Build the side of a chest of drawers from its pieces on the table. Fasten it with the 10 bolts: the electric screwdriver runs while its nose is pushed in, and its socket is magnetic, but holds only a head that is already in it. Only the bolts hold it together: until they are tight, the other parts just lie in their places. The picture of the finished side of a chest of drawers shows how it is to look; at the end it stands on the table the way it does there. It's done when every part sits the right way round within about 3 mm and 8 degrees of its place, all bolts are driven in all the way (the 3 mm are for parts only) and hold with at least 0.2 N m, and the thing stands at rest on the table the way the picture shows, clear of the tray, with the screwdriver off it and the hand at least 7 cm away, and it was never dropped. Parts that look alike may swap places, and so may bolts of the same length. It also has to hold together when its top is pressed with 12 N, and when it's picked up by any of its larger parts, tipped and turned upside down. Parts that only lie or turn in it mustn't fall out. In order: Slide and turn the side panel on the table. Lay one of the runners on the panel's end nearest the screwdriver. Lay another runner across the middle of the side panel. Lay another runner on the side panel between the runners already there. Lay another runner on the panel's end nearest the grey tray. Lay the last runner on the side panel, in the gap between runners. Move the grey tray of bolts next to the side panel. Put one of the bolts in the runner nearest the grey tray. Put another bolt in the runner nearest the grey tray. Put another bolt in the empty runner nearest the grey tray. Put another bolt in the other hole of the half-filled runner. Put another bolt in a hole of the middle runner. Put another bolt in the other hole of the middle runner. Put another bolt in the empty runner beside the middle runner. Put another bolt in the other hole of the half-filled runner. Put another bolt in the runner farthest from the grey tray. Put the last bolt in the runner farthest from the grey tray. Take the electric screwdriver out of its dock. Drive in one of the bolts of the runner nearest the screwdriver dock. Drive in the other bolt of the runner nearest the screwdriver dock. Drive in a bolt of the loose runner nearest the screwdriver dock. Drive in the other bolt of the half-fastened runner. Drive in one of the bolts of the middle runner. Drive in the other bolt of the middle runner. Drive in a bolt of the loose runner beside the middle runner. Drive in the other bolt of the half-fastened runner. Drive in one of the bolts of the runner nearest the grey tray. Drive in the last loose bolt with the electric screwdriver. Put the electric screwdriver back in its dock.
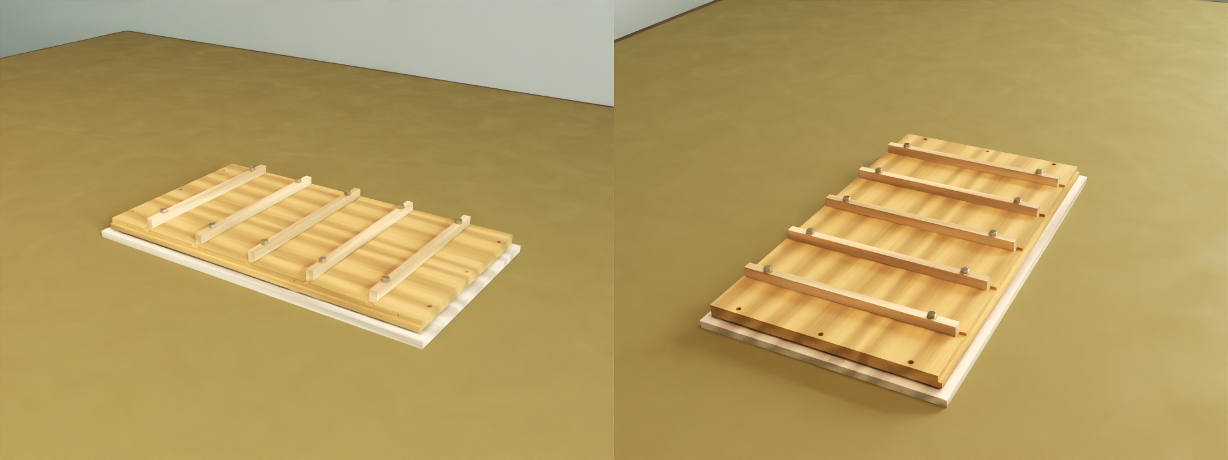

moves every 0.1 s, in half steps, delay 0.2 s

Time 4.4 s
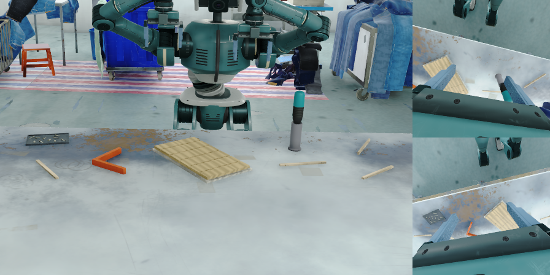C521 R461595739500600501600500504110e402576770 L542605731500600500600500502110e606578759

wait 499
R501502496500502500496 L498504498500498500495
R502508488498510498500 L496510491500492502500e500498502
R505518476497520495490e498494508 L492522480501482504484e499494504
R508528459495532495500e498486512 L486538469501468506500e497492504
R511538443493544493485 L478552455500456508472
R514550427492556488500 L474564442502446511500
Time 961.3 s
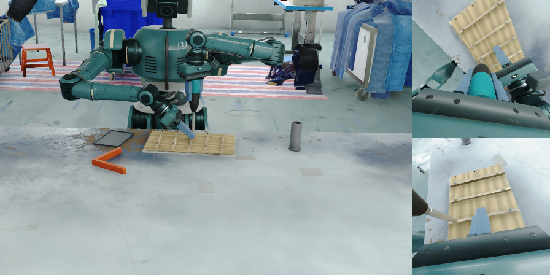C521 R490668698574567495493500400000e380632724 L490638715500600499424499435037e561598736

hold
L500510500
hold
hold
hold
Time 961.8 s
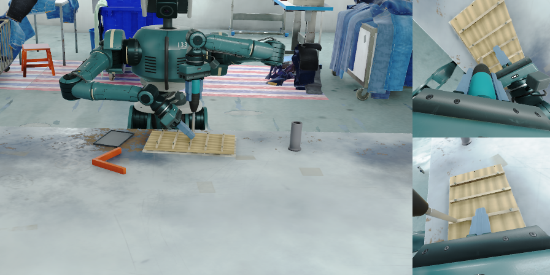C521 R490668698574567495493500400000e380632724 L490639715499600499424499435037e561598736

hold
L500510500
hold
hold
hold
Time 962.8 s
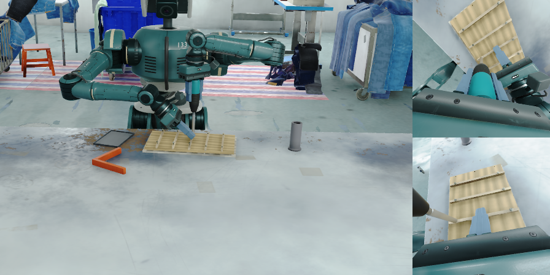C521 R490668698574567495493500400000e380632724 L490639715499600499424499435037e561598736

hold
hold
R498510500 L500510500
hold
hold
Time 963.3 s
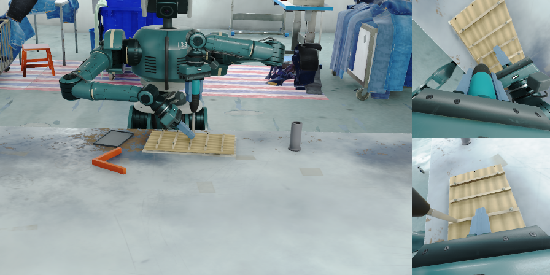C521 R490668698574567495493500400000e380632724 L490639715499600499424499435037e561598736

R500510500
hold
hold
hold
hold
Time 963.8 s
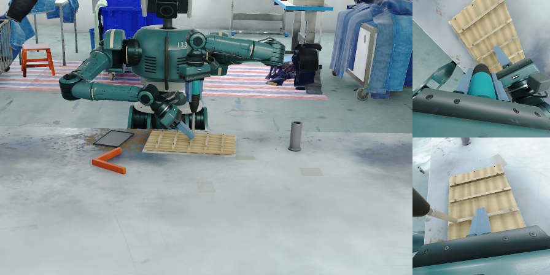C521 R490668698574567495493500400000e380632724 L490639715499600499424499435037e562599736

Le488576479
hold
hold
hold
hold
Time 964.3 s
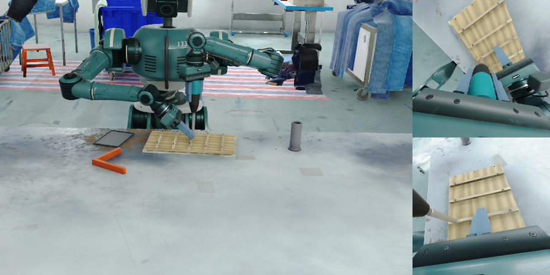C521 R490668698574567495493499400000e380632724 L490639715499600499424499435037e560607734

hold
L500508500
L500504500e504494503
L500500500e503484505
L500494500
R498508500 L500490500e502480502
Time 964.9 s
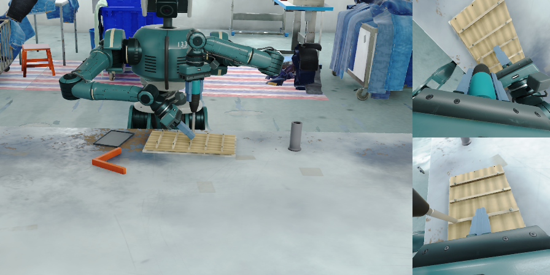C521 R490668698574567495493499400000e380632724 L490639715499600499424499435037e560606734

L500488500e503476505
L500482500e503474505
L503478496
L513476486e506472509
R500510502 L521478476e511466516
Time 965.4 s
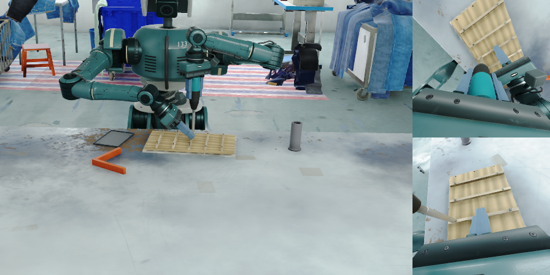C521 R490668698574567495493500400000e380631724 L490635714499600500424499435037e561600735

L526480460e509464516
L523484445e500468508
L514488436
R500508502 L501492433
L488496437
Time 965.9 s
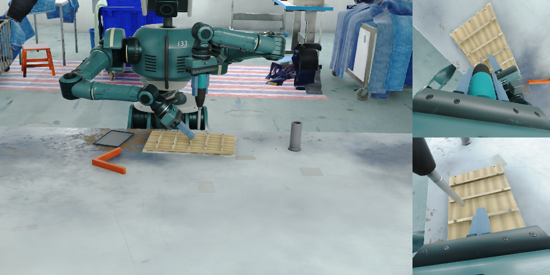C521 R490668698574567495493500400000e380631724 L496630702499600500424499435037e561593737

R500510500 L477498441
L469500451
R498508502 L463502460
L467502471498502500500
R500510502 L477500483
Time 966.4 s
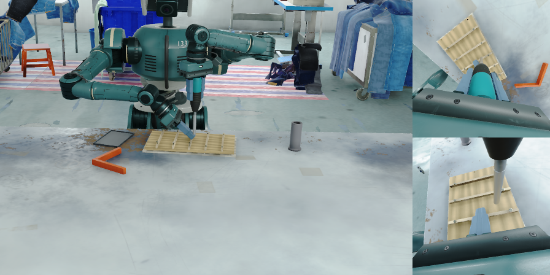C521 R490668698574567495493500400000e380631724 L489630687499600500424499435037e549592730

L487498491
hold
R498508502
hold
hold
R500510500
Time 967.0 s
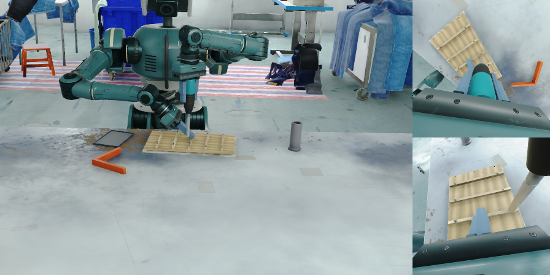C521 R490668697574567495493500400000e380631724 L486631685499600499423499436037e545592729

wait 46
L500500498
L503504496
L507508493
L508510491
L508512491
L505512495
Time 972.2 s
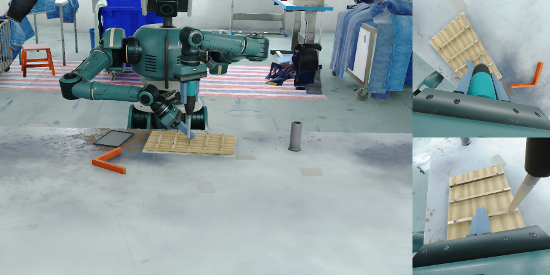C521 R490668697574567495493500400000e380631724 L487633684499600499423499436037e546593729

L502510498
L500508500
L500510500
L500510500
L500510500
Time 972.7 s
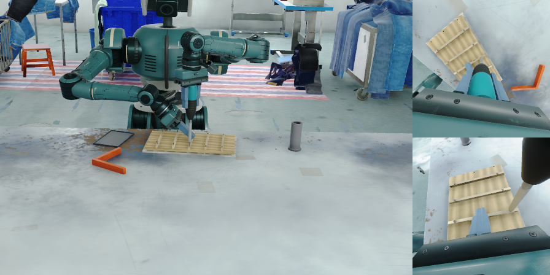C521 R490668697574567495493500400000e380631724 L488636683499600499423499436037e547595729

L500514500
hold
hold
hold
R498508502 L500508500
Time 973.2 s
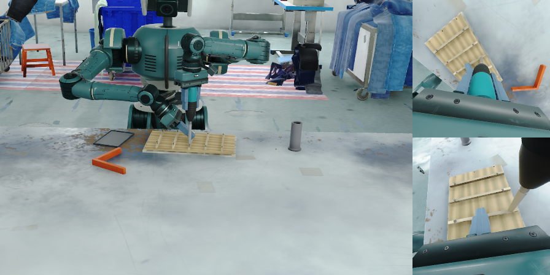C521 R490668698574567495493499400000e380631724 L488637683499600499423499436037e547595729

L500510500
R500510502
L500510500
hold
L500510500
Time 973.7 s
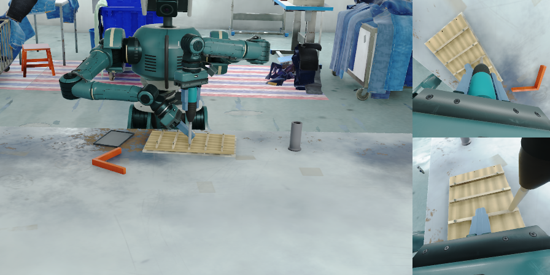C521 R490668698574567495493499400000e380631724 L488637683499600499423499436037e547596729

L500510500
L500512500
hold
hold
hold
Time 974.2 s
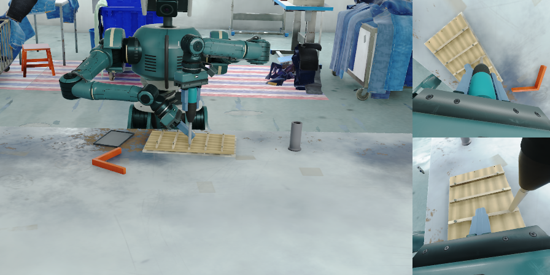C521 R490668698574567495493499400000e380631724 L488638683499600499423499436037e547596729

hold
L500512500
hold
hold
hold
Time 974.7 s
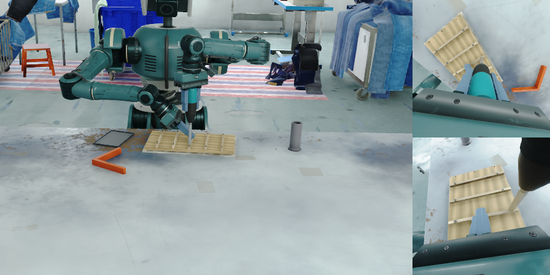C521 R490668698574567495493499400000e380631724 L488638683499600499423499436037e547596729

hold
hold
L500512500
hold
hold
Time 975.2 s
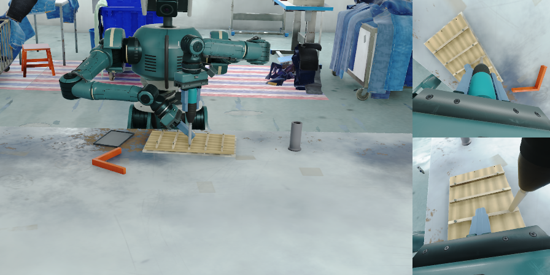C521 R490668698574567495493499400000e380631724 L488638683499600499423499436037e547596729

hold
hold
hold
L500512500
hold
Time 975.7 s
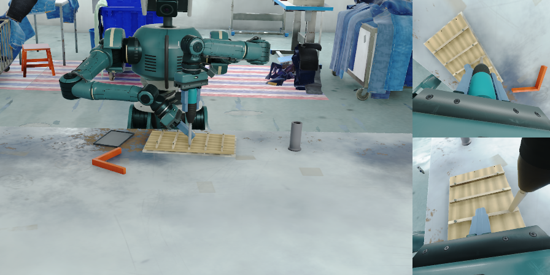C521 R490668698574567495493499400000e380631724 L488638683499600499423499436037e547596729

hold
hold
hold
hold
L500512500
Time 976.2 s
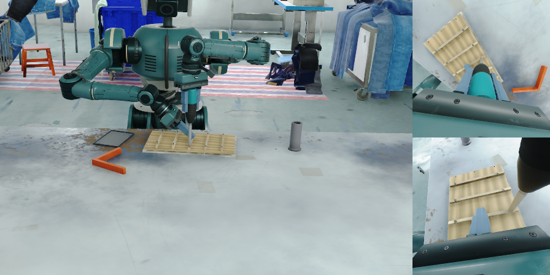C521 R490668698574567495493499400000e380631724 L488639683500600499423499436037e547596729

hold
hold
hold
hold
hold
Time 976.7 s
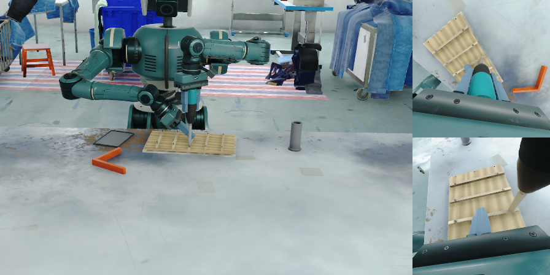C521 R490668698574567495493499400000e380631724 L488639683500600499423499436037e547596729

hold
L500512500
hold
hold
hold
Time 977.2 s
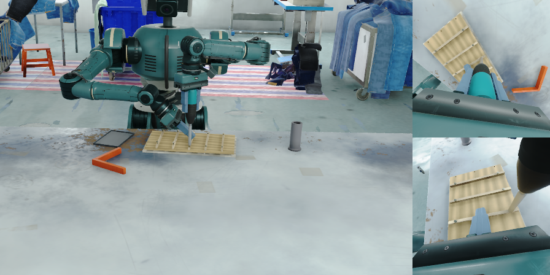C521 R490668698574567495493499400000e380631724 L488639683500600499423499436037e547596729

hold
hold
L500512500
hold
hold
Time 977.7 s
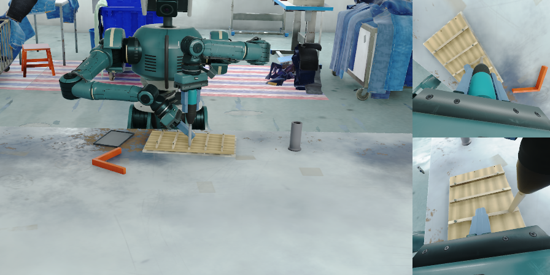C521 R490668698574567495493499400000e380631724 L488639683500600499423499436037e547596728

hold
hold
hold
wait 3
Le496550491
hold
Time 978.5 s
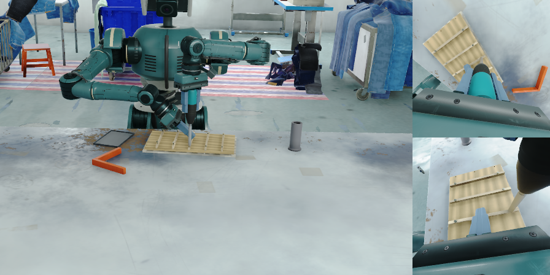C521 R490668698574567495493499400000e380631724 L488639683500600498423499436037e547596728

hold
R498508500
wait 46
R500510500
hold
hold
hold
hold
hold
hold
hold
hold
hold
hold
hold
hold
hold
hold
hold
hold
hold
hold
hold
hold
hold
hold
hold
hold
hold
hold
hold
hold
hold
hold
hold
hold
hold
hold
hold
hold
hold
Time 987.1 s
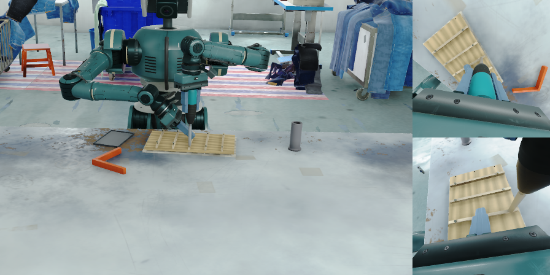C521 R490668698574567495493500400000e380632724 L488639683499600499423499436037e547602727

hold
hold
hold
hold
hold
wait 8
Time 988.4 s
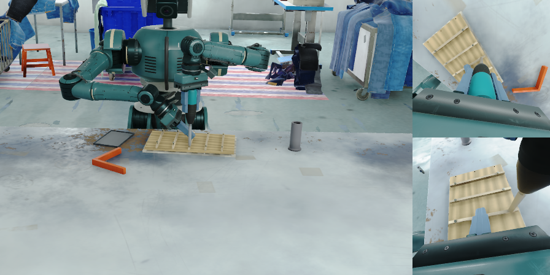C521 R490668698574567495493500400000e380632724 L488639683499600499423499436037e547602727

hold
hold
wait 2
L500508498
L500504498
L500498500
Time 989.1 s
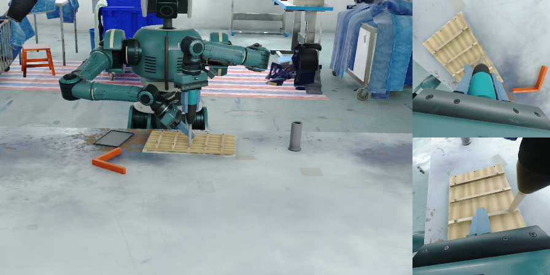C521 R490668698574567495493500400000e380632724 L488639683499600499423499436037e547602727

L500494500e502484502
R498508500 L500494500
L500490500e500482502
L500486500
L500484500
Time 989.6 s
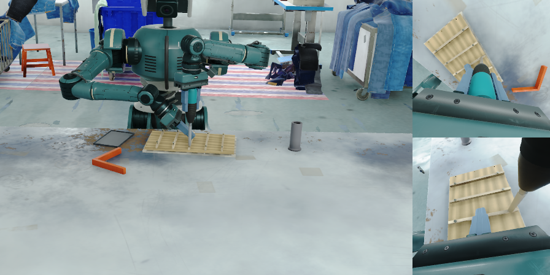C521 R490668698574567495493500400000e380631724 L488638683499600499423499436037e547599728

R500506502 L500488500
R500502502 L500488500
R496494501 L500488500
R490486500 L498488502
R473482501 L489488502
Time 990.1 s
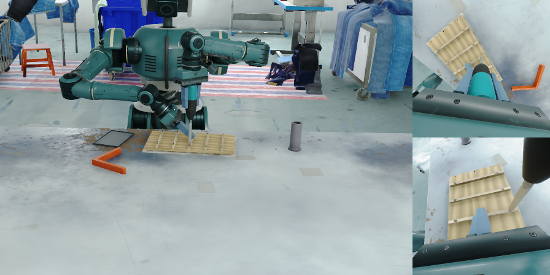C521 R489668698573568495493500400000e380631724 L488635683499600499423499436037e546597728

R459488502 L479490502
R448498504 L464490505
R450504505 L456490508e466478496
R463506503 L451492509e464472497
R479506502 L456492508502498500500
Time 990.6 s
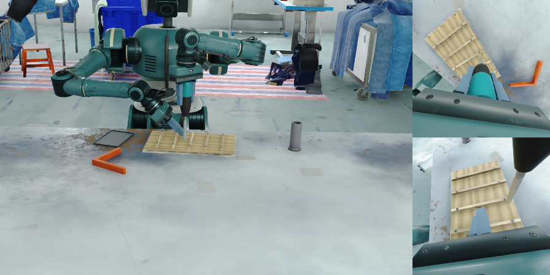C521 R478665698573568495493500400000e370630728 L481632684499600500423499436037e541594727

R491504502 L469494504
R498504502 L481496503500500500500
hold
L498498502
hold
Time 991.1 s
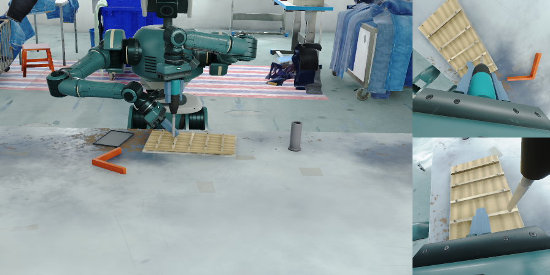C521 R476666699573568495493500400000e367631729 L473631685500600500423500436037e535592726

hold
L500498500
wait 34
R500502500
R500506500
R500508500
R500506500
R500506500
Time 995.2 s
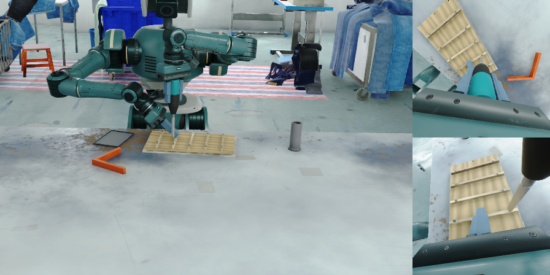C521 R476668699573568495493500400000e367631729 L473632685500600500423500436037e535592726

R500508500
R500510502
hold
R500508502502500502500
hold
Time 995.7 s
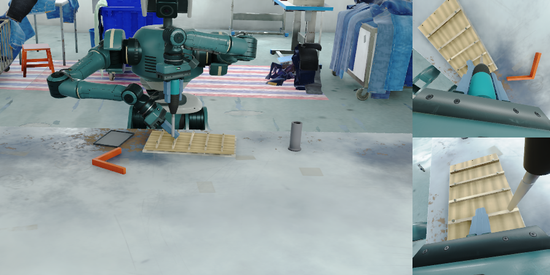C521 R476668699574567495493500400000e367632729 L473631685500600500423500436037e535592726

hold
hold
hold
hold
Re505524507
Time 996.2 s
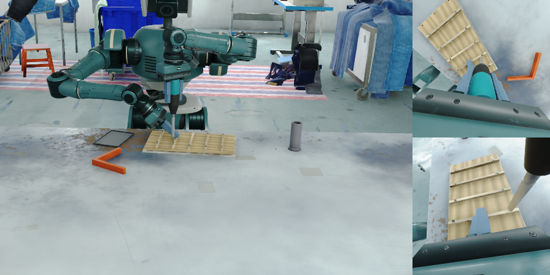C521 R476668699574567495493500400000e367632729 L473632685500600500423500436037e535592726

hold
hold
R498508500
hold
hold
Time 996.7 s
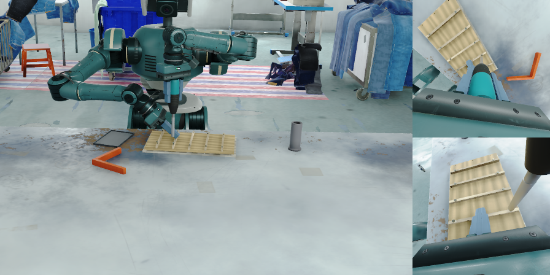C521 R476668699574567495493500400000e368635730 L473632685500600500424500436037e535592726

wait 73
L500502498
L503508494
L503512493
L503510493
L503510496
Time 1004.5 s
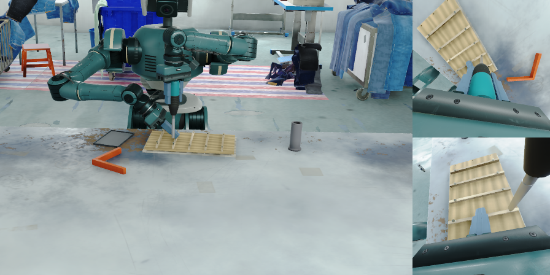C521 R476668699574567495493500400000e368635730 L474633685499600500423500436037e535593726

L500510498
L500510500
L500510500
L500510500
L500510500
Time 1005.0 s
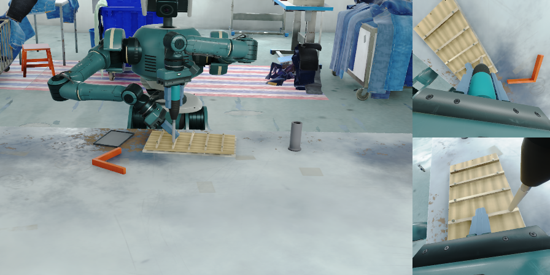C521 R476668699574567495493500400000e368635730 L474637684499600500424499436037e536594725

L500512500
hold
hold
L500510500
hold
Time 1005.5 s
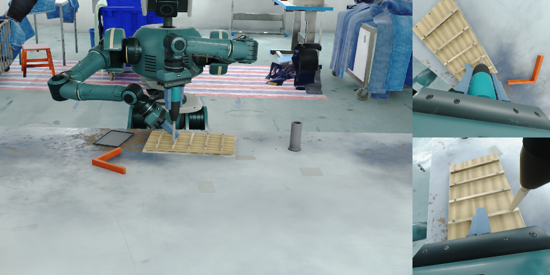C521 R476668699574567495493500400000e368635730 L474637684500600499424499436037e536595725

L500510500
L500510500
hold
L500512500
hold
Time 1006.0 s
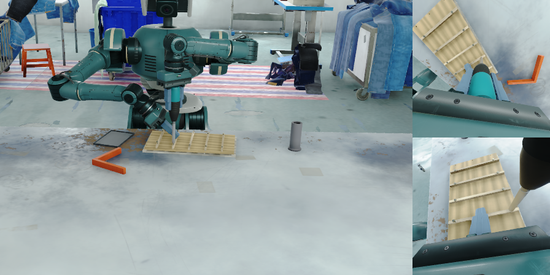C521 R476668699574567495493500400000e368635730 L474637684500600500424499436037e536595725

hold
hold
hold
L500512500
hold
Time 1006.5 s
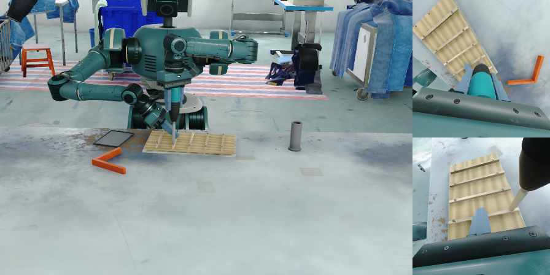C521 R476668699574567495493500400000e368635730 L474638684500600500424499436037e536595725

hold
hold
hold
hold
L500512500
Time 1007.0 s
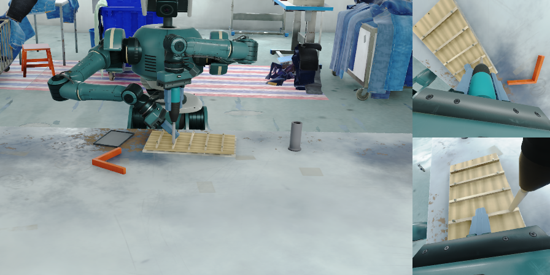C521 R476668699574567495493500400000e368635730 L474638684500600500424499436037e536595725

hold
hold
hold
hold
L500512500
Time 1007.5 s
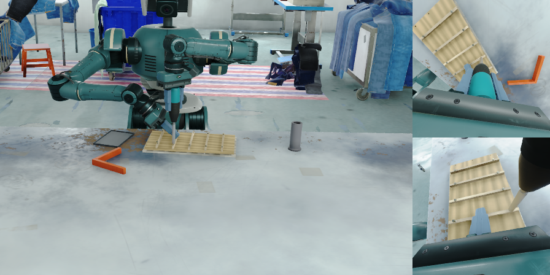C521 R476668699574567495493500400000e368635730 L474638684500600500424499436037e536595725

hold
hold
hold
hold
hold
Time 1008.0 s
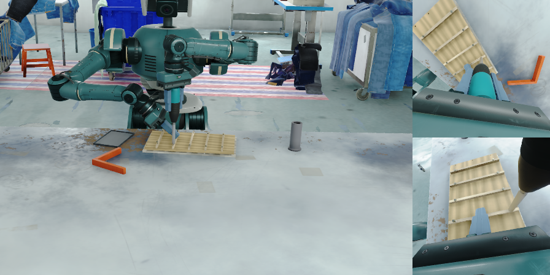C521 R476668699574567495493500400000e368635730 L474638684500600499424499436037e536595725

L500512500
hold
hold
hold
hold
